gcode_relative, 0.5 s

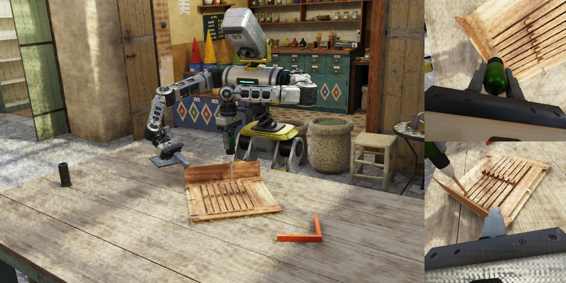R 566 -12 101, 1 85 -52, 100 -1 0, 0. L 462 134 172, 1 0 -100, 100 0 1, 35. Base. Camera 1706 1019 677, -75 -59 -30, -60 80 -6

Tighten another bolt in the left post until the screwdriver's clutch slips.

T2 G91 G1 X0.5 Y0.4 Z-1.1 A0.0 B0.0 C0.0 S25.7
